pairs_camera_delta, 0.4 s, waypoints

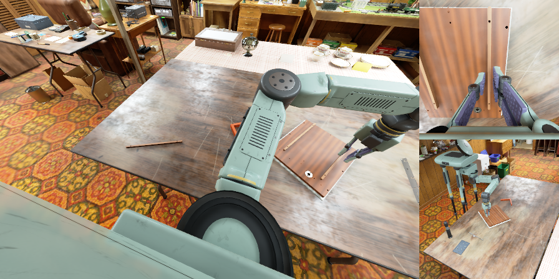R 529 57 538, 0 59 80, 61 64 -47, 16. Base. Head 19 53. Camera 1303, 0 -60 -80

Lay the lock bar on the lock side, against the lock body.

position x=+0 y=+0 z=+0 rotation rx=-0.5 ry=-0.1 rz=+0.0 | base forward=+0 left=-25 turn_left=+0.0
